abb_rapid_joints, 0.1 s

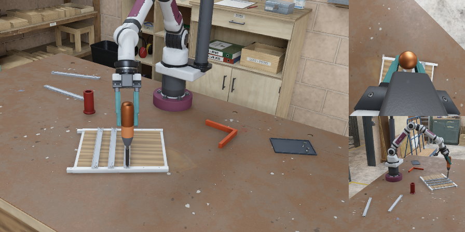R joints -11 33 91 13 40 -57, 514 155 178, 35 30 -89, 64 -76 0, 37. Camera 1260 739 690, -77 -44 -46, -52 85 6
MoveAbsJ [-11.0,33.0,91.1,13.5,39.5,-56.6], vmax, fine, tool0;
g_MoveTo 37.0;

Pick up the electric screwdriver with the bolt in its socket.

MoveAbsJ [-11.0,32.6,91.4,13.5,39.6,-56.6], vmax, fine, tool0;
g_MoveTo 26.9;
